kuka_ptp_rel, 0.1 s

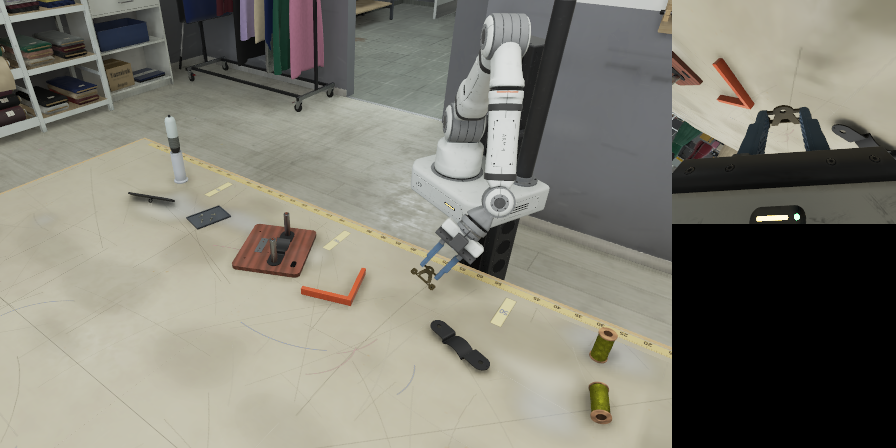R joints -60 34 122 -79 40 95, 423 352 83, 65 -14 -75, -40 77 -49, 35. Torso joints 455. Base. Camera 1079 1075 844, -40 -73 -55, -88 47 0

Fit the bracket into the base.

PTP_REL {A1 2.77, A2 -0.66, A3 -0.55, A4 1.32, A5 -0.15, A6 -8.90}
GRIP(0.0)
